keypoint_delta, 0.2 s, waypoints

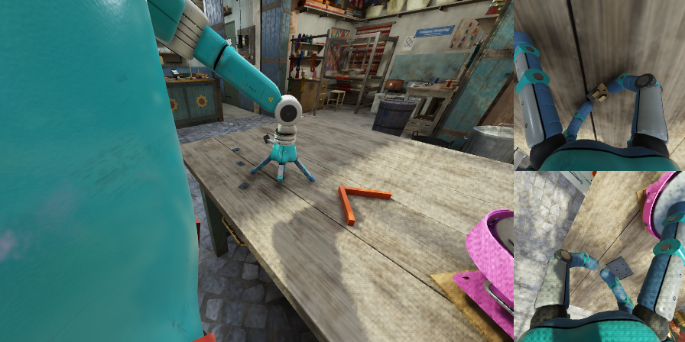R 371 37 -136, 0 100 -1, 91 0 42, 8, tips 0 -11 111, 96 0 109, 0 11 111, -96 0 108. L 79 312 461, 0 100 0, 23 0 97, 32, tips 0 23 111, 96 0 109, 0 -23 111, -96 0 109. Base. Head 60 32. Camera 315, 0 52 85, 100 0 0

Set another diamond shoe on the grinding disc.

R500500500504500502496500498t500500500i501500500m500500500r500500500 L499504499t500499500i501500500m500500500r499500499
